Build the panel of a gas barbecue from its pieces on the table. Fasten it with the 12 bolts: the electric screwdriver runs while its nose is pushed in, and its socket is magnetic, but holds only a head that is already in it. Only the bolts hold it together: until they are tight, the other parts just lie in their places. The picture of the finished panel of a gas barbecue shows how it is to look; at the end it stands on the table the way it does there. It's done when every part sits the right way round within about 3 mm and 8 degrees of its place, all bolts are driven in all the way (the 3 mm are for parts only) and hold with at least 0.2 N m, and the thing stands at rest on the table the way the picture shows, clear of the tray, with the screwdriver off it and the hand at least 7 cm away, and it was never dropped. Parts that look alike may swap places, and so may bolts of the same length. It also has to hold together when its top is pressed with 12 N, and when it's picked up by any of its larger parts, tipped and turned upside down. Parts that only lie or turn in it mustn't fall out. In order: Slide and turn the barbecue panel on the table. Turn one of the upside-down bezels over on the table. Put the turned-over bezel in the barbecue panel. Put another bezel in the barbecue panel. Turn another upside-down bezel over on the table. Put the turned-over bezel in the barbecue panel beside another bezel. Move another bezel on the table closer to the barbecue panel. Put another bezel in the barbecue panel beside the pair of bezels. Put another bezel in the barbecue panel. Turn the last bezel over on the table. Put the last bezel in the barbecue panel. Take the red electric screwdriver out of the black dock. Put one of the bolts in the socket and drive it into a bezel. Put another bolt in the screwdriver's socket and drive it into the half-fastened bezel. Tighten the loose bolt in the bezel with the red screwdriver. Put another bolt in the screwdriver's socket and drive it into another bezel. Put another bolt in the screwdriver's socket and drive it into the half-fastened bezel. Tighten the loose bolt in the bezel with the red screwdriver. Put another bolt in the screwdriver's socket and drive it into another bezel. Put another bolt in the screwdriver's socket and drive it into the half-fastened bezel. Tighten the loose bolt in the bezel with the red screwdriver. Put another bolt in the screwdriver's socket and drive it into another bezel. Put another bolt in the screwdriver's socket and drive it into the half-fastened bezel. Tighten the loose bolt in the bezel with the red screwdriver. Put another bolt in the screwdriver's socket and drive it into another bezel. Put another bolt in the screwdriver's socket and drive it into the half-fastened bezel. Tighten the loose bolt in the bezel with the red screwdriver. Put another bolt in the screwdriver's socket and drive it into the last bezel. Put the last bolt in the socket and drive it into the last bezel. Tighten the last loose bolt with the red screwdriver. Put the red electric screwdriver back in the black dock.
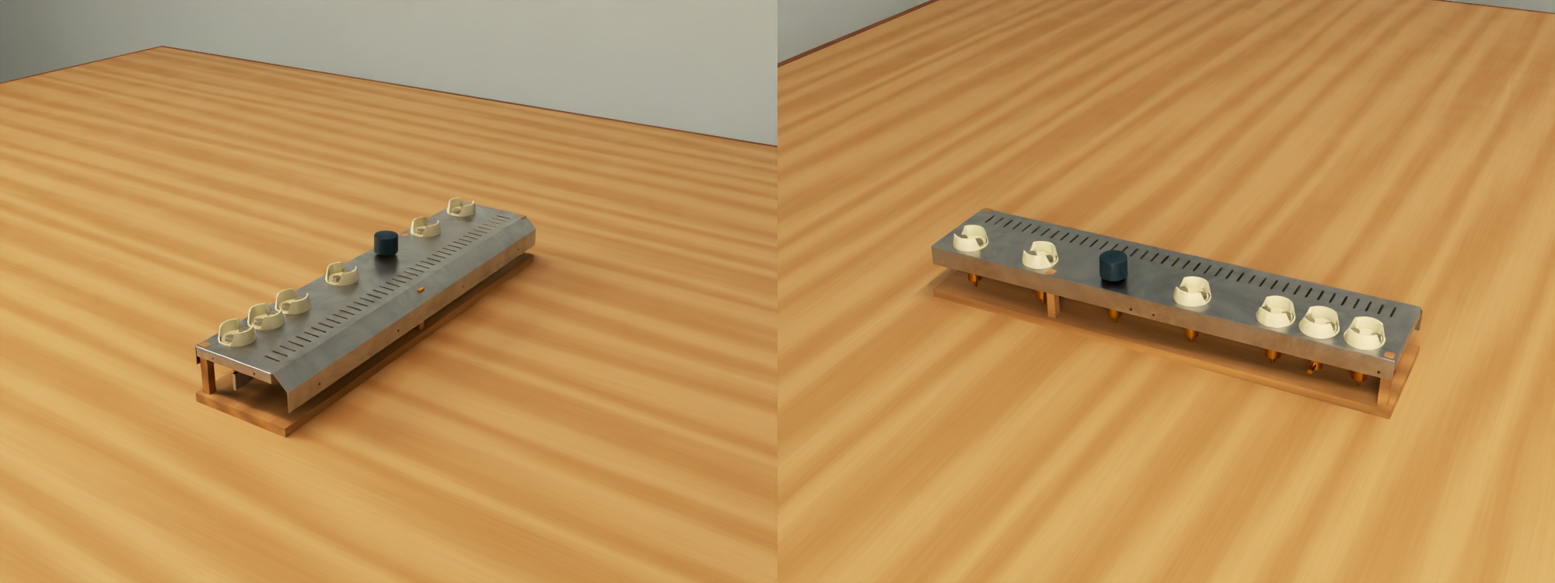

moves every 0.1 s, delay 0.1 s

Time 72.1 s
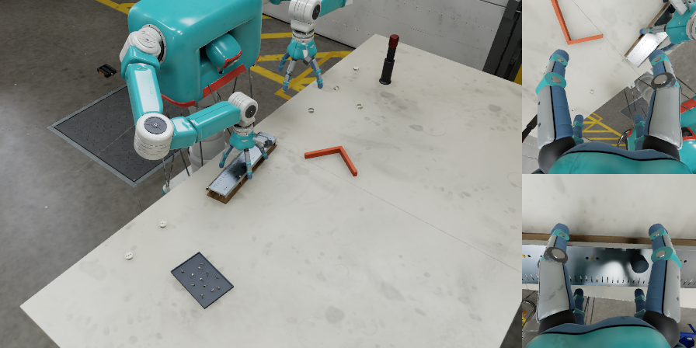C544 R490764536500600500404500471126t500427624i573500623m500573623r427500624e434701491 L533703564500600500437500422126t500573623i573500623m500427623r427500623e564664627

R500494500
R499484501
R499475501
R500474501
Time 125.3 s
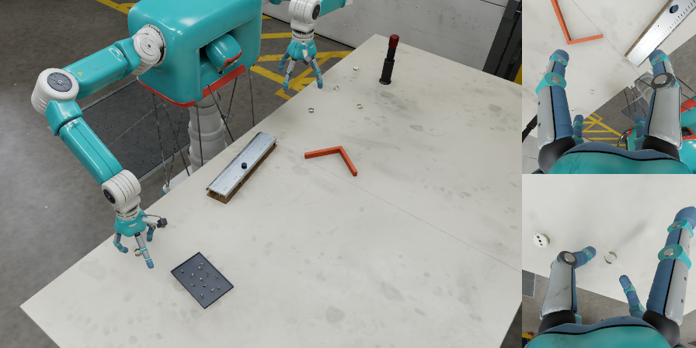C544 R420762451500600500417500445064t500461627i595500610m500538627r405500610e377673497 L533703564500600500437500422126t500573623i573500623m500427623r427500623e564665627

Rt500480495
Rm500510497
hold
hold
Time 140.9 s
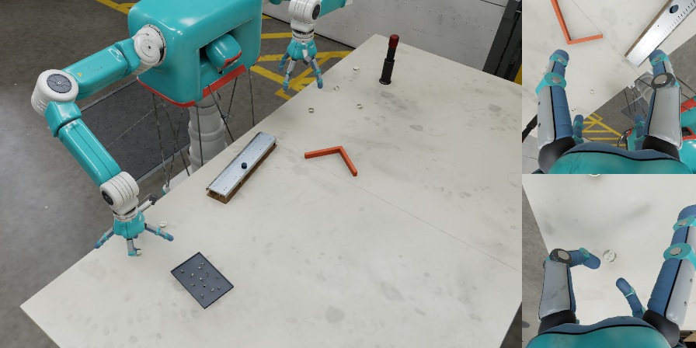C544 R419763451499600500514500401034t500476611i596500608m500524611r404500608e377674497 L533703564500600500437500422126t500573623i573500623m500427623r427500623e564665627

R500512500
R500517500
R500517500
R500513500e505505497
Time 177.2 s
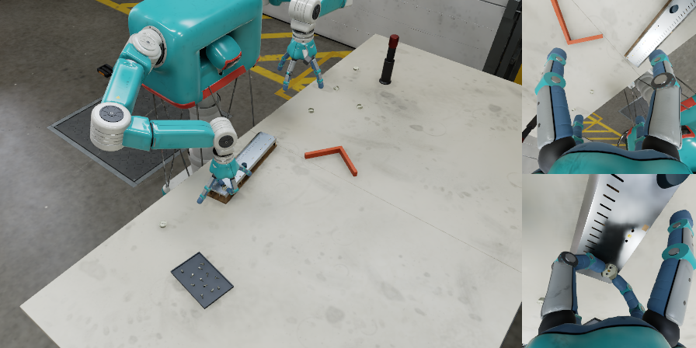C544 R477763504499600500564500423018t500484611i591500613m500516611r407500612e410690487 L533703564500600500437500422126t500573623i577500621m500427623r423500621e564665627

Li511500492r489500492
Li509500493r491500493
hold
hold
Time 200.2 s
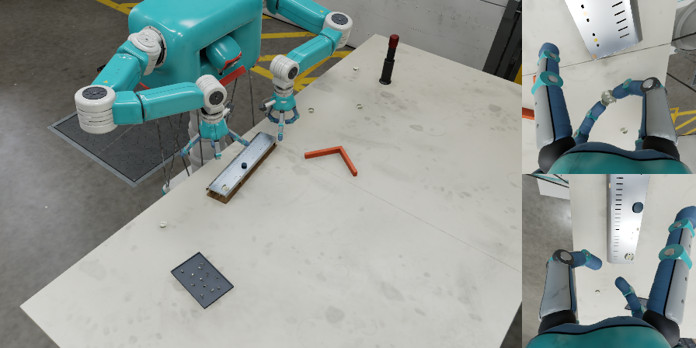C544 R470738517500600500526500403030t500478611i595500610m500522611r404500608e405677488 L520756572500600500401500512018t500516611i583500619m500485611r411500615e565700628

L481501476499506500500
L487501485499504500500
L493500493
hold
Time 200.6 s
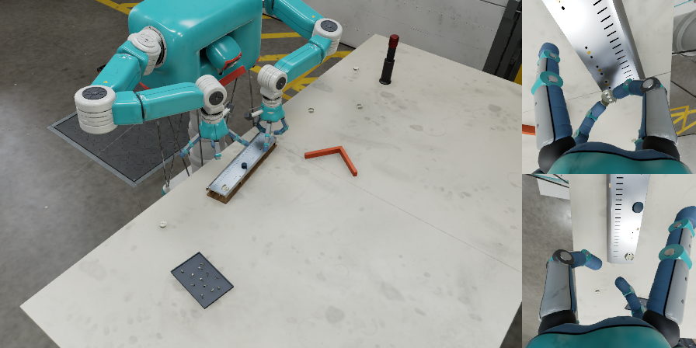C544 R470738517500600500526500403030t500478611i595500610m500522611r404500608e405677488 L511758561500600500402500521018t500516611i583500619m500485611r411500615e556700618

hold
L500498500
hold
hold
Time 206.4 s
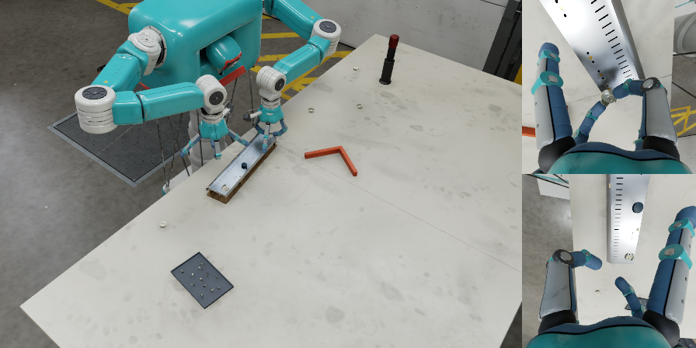C544 R470738517500600500526500403030t500478611i595500610m500522611r404500608e405677488 L511758561500600499402500522018t500516611i583500618m500485611r412500615e556701618

L498509502i504500497r497500497
L499507501r498500498
L499503501i503500498m500501499r500500499
L499501500
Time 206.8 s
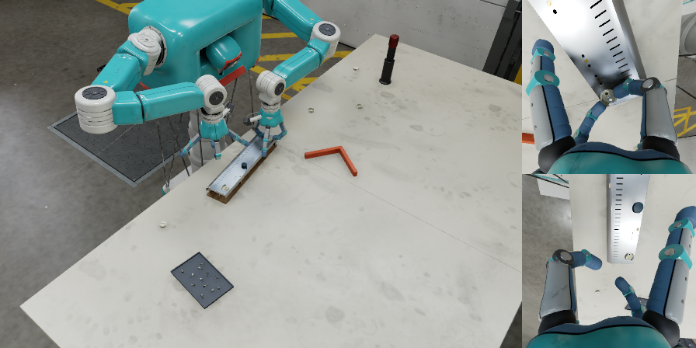C544 R470738517500600500526500403030t500478611i595500610m500522611r404500608e405677488 L511763561500600499402500521018t500516611i587500615m500485611r410500613e555703618

Li502500498
Li502500499r499500500
Li502500499
Lr499500500
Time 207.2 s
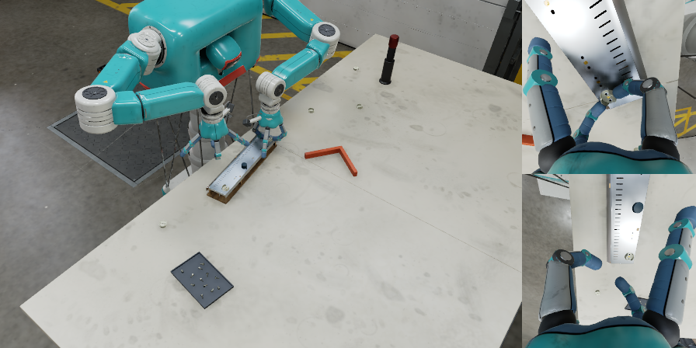C544 R470738517500600500526500403030t500478611i595500610m500522611r404500608e405677488 L511763561500600499402500522018t500516611i590500613m500484611r410500613e555703618

Li501500499
Li502500498
hold
hold
hold
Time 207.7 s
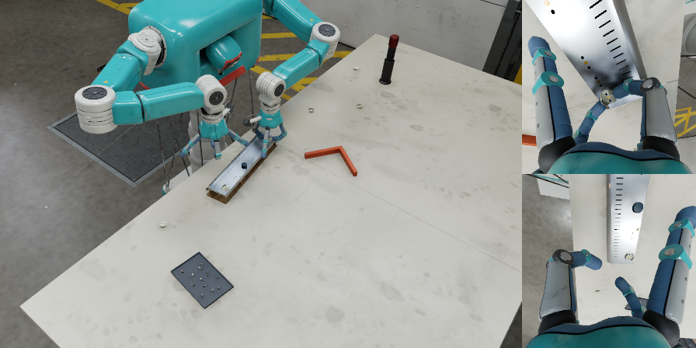C544 R470738517500600500526500403030t500478611i595500610m500522611r404500608e405677488 L511763561500600499402500522018t500516611i590500614m500484611r409500613e555703618

Lm500501500
hold
hold
Lm500502499
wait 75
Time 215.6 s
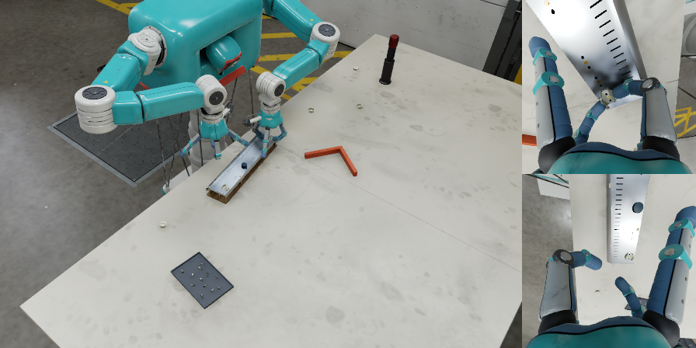C544 R470738517500600500526500403030t500478611i595500610m500522611r404500608e405677488 L511763561500600499402500522018t500516611i590500614m500484611r409500613e555703618

hold
hold
hold
hold
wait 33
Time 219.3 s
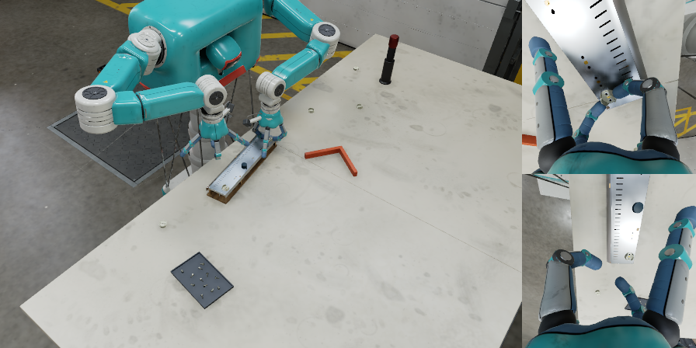C544 R470738517500600500526500403030t500478611i595500610m500522611r404500608e405677488 L511763561500600499402500522018t500516611i590500614m500484611r409500613e555703618

hold
hold
hold
hold
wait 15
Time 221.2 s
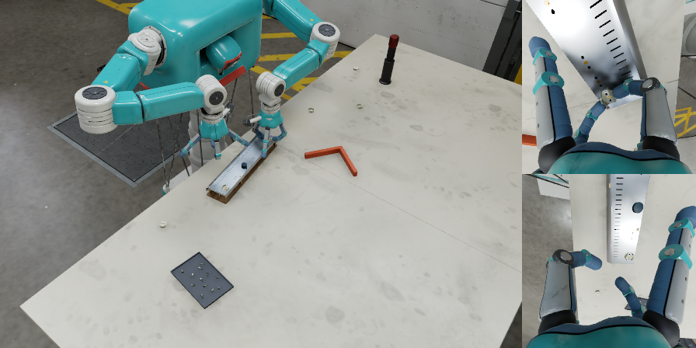C544 R470738517500600500526500403030t500478611i595500610m500522611r404500608e405677488 L511763561500600499402500522018t500516611i590500614m500484611r409500613e555703618

hold
hold
hold
hold
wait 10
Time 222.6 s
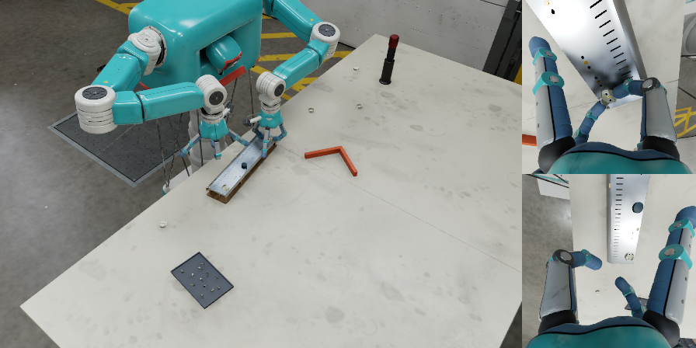C544 R470738517500600500526500403030t500478611i595500610m500522611r404500608e405677488 L511763561500600499402500522018t500516611i590500614m500484611r409500613e555703618

hold
hold
hold
hold
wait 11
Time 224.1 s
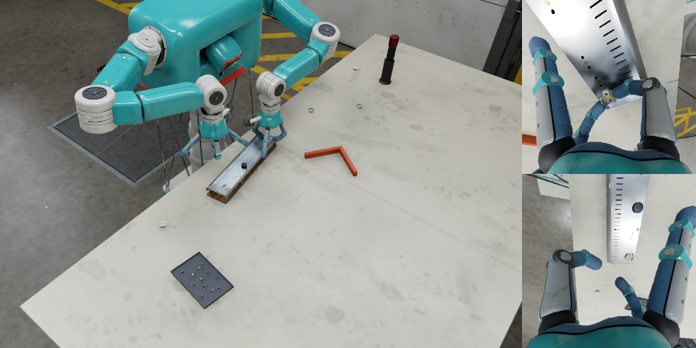C544 R470738517500600500526500403030t500478611i595500610m500522611r404500608e405677488 L511763561500600499402500522018t500516611i590500614m500484611r409500613e555703618

hold
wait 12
Li502500498m500501500
Lt500499500i501500500m500501500
Lt500502500m500499500
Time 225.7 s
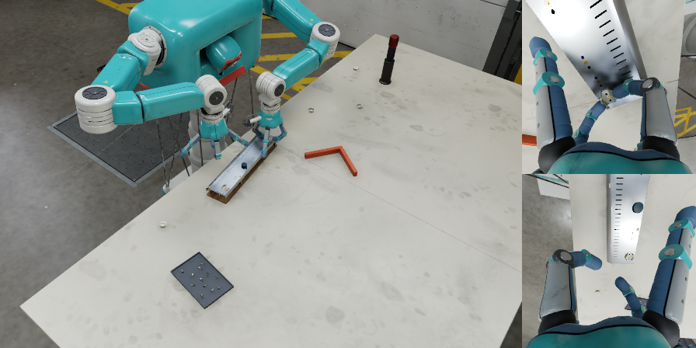C544 R470738517500600500526500403030t500478611i595500610m500522611r404500608e405677488 L511763561500600499402500522018t500516611i590500614m500484611r409500613e555703618

Lt500503500m500497500
Li502500499r499500499
Li504500497r497500498
Lt500503500m500496500r496500497
L500496500i502500498m500497500
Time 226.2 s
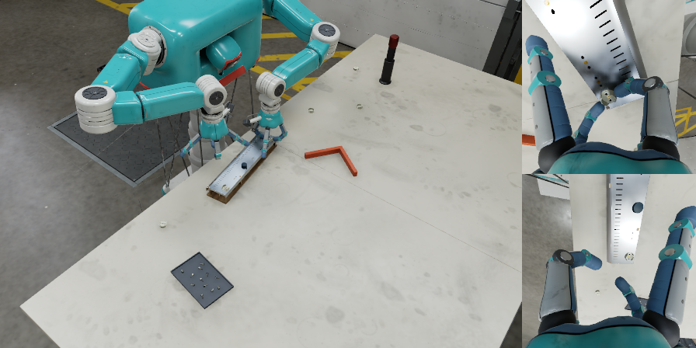C544 R470738517500600500526500403030t500478611i595500610m500522611r404500608e405677488 L511763561500600499402500522023t500519611i592500612m500482611r408500612e555703618

L500492500
L500487501i502500498
L499482501r499500499
L499479501
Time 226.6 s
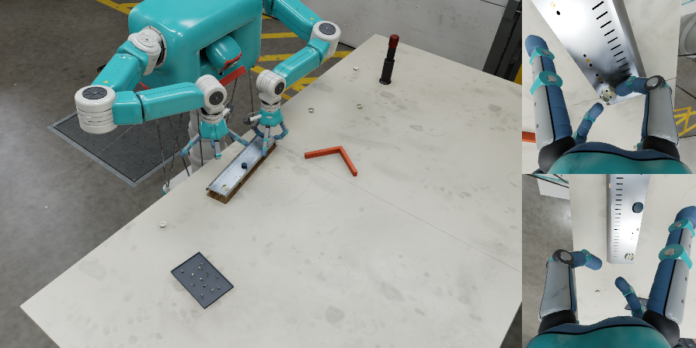C544 R470738517500600500526500403030t500478611i595500610m500522611r404500608e405677488 L511761561500600499402500522029t500521611i592500612m500479611r405500610e556702618

L499480500
L499484500r498500498
L499489500501500500500
hold
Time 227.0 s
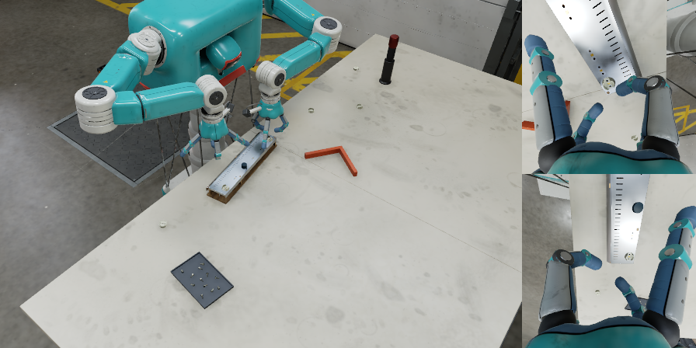C544 R470738517500600500526500403030t500478611i595500610m500522611r404500608e405677488 L511753561500600499402500522029t500521611i592500612m500479611r405500610e556697618

hold
hold
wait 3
B500500501
R502498501 L501498502500499500500 B497500511
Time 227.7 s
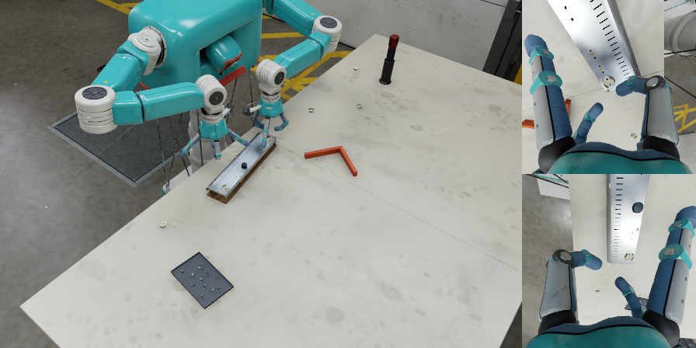C544 R470738517500600500526500403030t500478611i595500610m500522611r404500608e405677488 L511752561500600500402500522029t500521611i592500612m500479611r405500610e556697617

R510498503500498500500 L506498507500497500500 B491500528
R519498506500495500500 L511498514499495500500 B486500545
R522498509500494500500 L512498517499494500500 B485501551
R518499508500495500500 L510499513500495500500 B486503549
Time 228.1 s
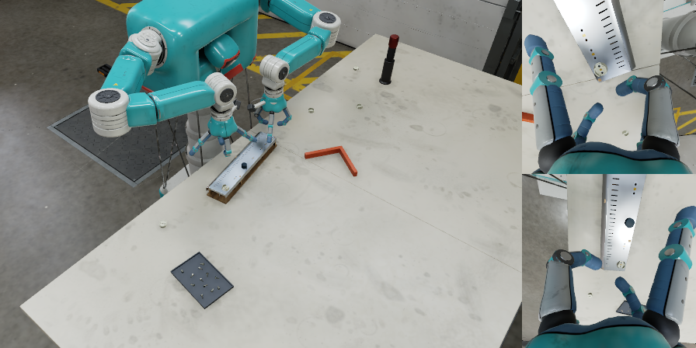C544 R479738522500600500535500407030t500478611i595500610m500522611r404500608e416679486 L514752570500600500401500511029t500521611i592500612m500479611r405500610e556697629

R507499504 L505499505501498500500 B490504539
R493498499500502500500 L497498497501502500500 B495506523
R485498495500505500500 L493498490500505500500
R482499494500505500500 L491499489500505499500
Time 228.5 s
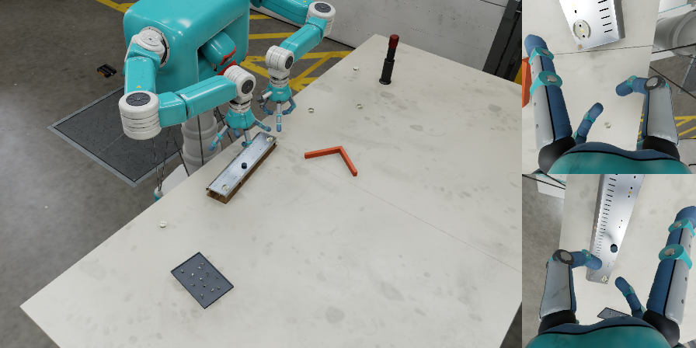C544 R488738529499600500547500412030t500478611i595500610m500522611r404500608e430680485 L517752581500600500400500498029t500521611i592500612m500479611r405500610e553697643

R485498496500504499500 L492498492500504499500
R490499498 L495498495500503500500
R495499499500501500500 L498499497
L499499499
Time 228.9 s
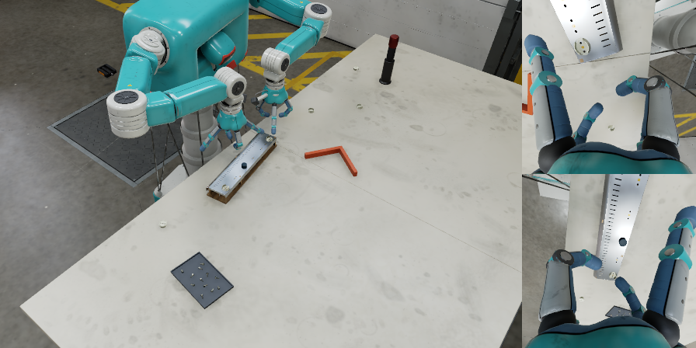C544 R482738527500600500542500409030t500478611i595500610m500522611r404500608e424678485 L514752577500600500400500504029t500521611i592500612m500479611r405500610e550697640

hold
R498498500 L498498500
hold
R500499501 B500500500
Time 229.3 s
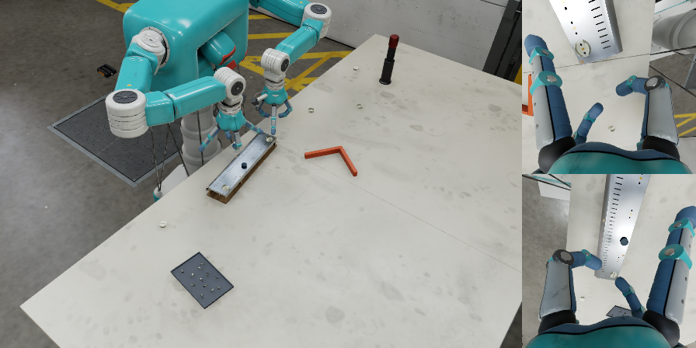C544 R482738527500600500542500409030t500478611i595500610m500522611r404500608e423678485 L514752577500600500400500504029t500521611i592500612m500479611r405500610e550697640

R500498501 L500498501
hold
hold
hold
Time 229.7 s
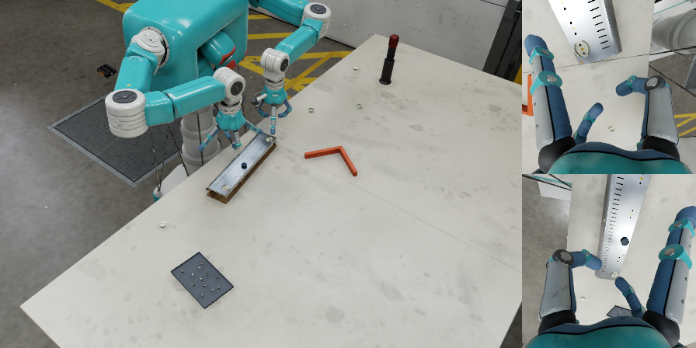C544 R482738527500600500542500409030t500478611i595500610m500522611r404500608e423678485 L514752577500600500400500504029t500521611i592500612m500479611r405500610e550697640

hold
hold
hold
hold
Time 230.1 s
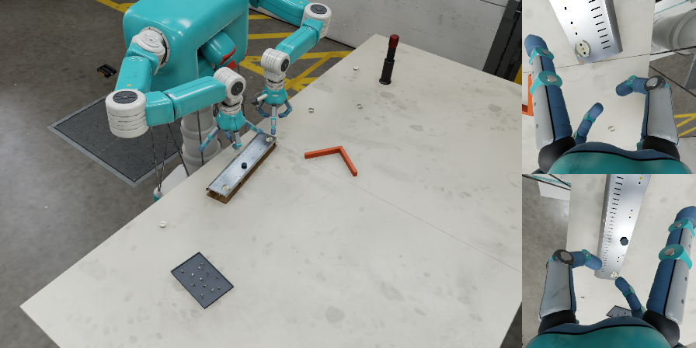C544 R482738527500600500542500409030t500478611i595500610m500522611r404500608e423678485 L514752577500600500400500504029t500521611i592500612m500479611r405500610e550697640

hold
hold
hold
hold
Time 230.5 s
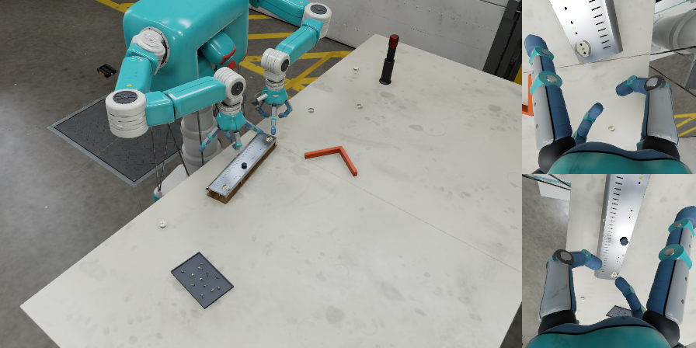C544 R482738527500600500542500409030t500478611i595500610m500522611r404500608e423678485 L514752577500600500400500504029t500521611i592500612m500479611r405500610e550697640

hold
hold
hold
hold
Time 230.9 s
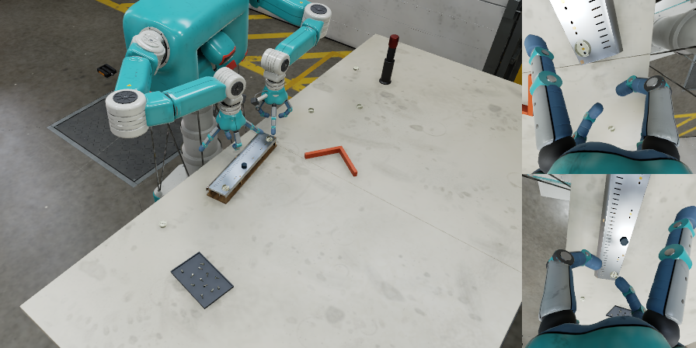C544 R482738527500600500542500409030t500478611i595500610m500522611r404500608e423678485 L514752577500600500400500504029t500521611i592500612m500479611r405500610e550697640

hold
hold
hold
hold
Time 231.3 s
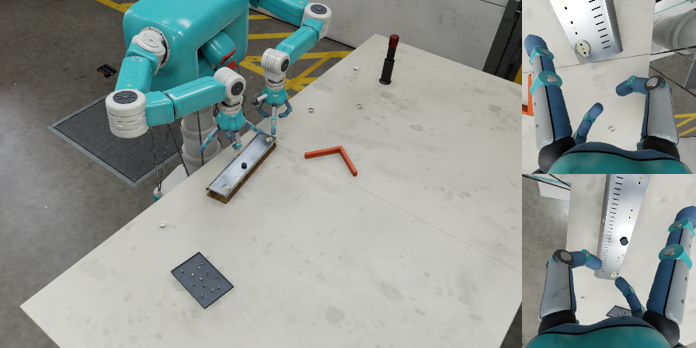C544 R482738527500600500542500409030t500478611i595500610m500522611r404500608e423678485 L514752577500600500400500504029t500521611i592500612m500479611r405500610e550697640

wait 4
L501498502
L504498507
L509497513500499500500t500501500m500499500
L516495521500498500500
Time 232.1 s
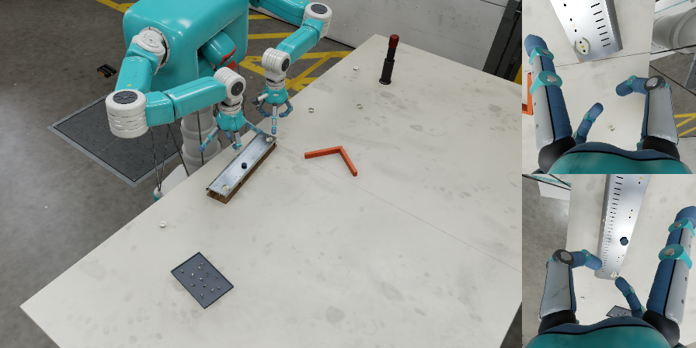C544 R482738527500600500542500409030t500478611i595500610m500522611r404500608e423678485 L515752578500600500400500504029t500521611i592500612m500479611r405500610e551697641

L522495529500498500500
L527496535500498500500
L530497538500497500500
L530497538500497500500
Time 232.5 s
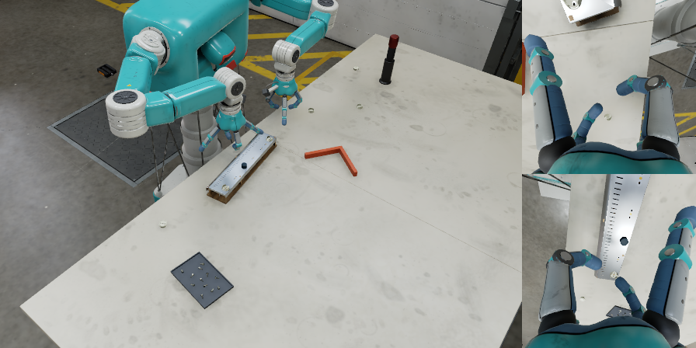C544 R482738527500600500542500409030t500478611i595500610m500522611r404500608e423678485 L525751590500600500400500501031t500522611i592500612m500478611r405500610e558696654

L530497538501497500500
L530498538501498500500
L530498538500498500500t500501500m500499500
L531498539500497500500
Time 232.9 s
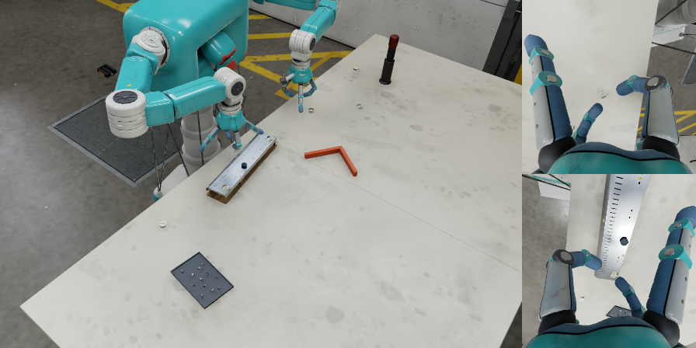C544 R482738527500600500542500409030t500478611i595500610m500522611r404500608e423678485 L538750607500600500400500497031t500522611i592500612m500478611r405500610e563694675

L531498539500497500500
L530499538500497500500
L530500538501497500500
L530502538
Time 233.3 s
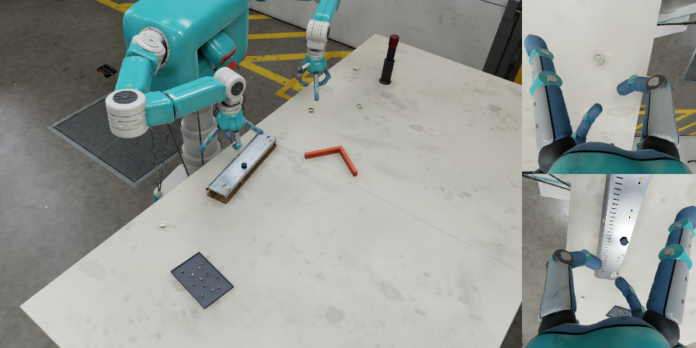C544 R482738527500600500542500409030t500478611i595500610m500522611r404500608e423678485 L552750624500600499400500492032t500523611i592500612m500477611r405500610e564691695

L529503538500498499500
L529503539500497499500
L530503540500497500500
L530503540500497500500
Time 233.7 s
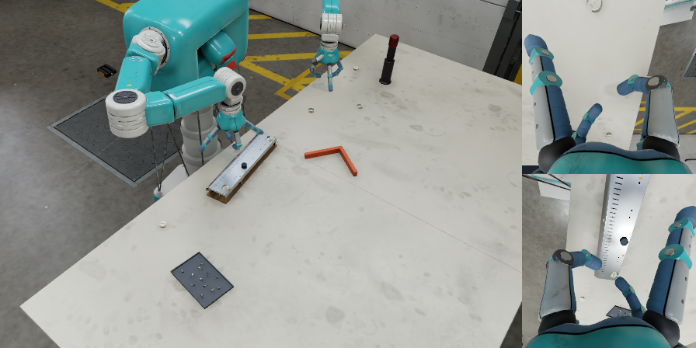C544 R482738527500600500542500409030t500478611i595500610m500522611r404500608e423678485 L565752640500600500401500489033t500523611i592500612m500477611r405500610e559689712

L529504539500497500500
L530505538500497500500
L531506537500498500500m500499500
L531506537500498500500
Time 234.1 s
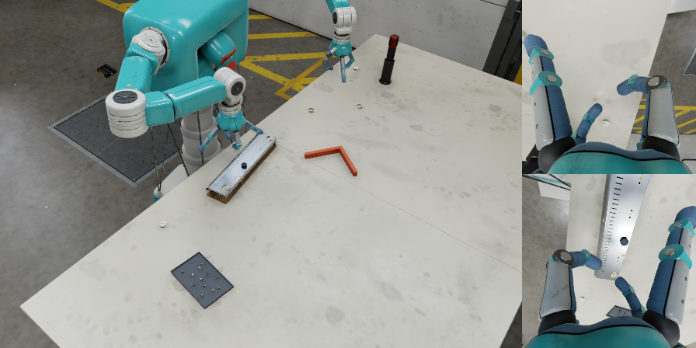C544 R482738527500600500542500409030t500478611i595500610m500522611r404500608e423678485 L578755658500600500401500484033t500523611i592500612m500477611r405500610e554686724

L530507538501497499500
L529508537500497499500i503500497
L527509535500498500500
L524508532500498500500
